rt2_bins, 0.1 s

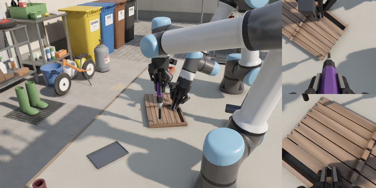R 322 -19 813, 22 38 -90, 87 -50 1, 9. L 360 138 983, 0 -1 -100, -89 46 0, 27. Camera 72 1046 1454, 34 -82 -47, -93 -38 -2

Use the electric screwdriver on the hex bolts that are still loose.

0 128 128 128 128 128 128 227 130 125 136 128 128 128 204
